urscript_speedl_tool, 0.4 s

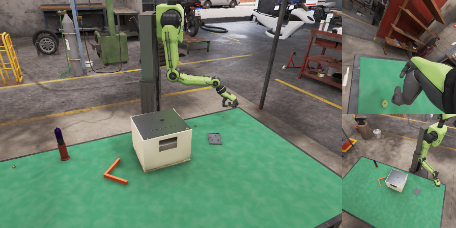R 420 771 1445, 7 100 -2, 95 -7 -29, 16, tips 17 25 106, 17 69 108, 7 43 74, -10 40 66. Base. Camera 846, 0 49 87, 100 -1 0

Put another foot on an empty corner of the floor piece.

speedl(in_tool([-0.032, -0.009, -0.001, 0.00, 0.00, 0.07]), a=5)
rq_move(212)
set_thumb([0.000, 0.000, 0.000])
set_index([0.000, 0.000, 0.000])
set_middle([0.000, 0.000, 0.000])
set_ring([0.000, 0.000, 0.000])
set_base([0.000, 0.000, -0.004])
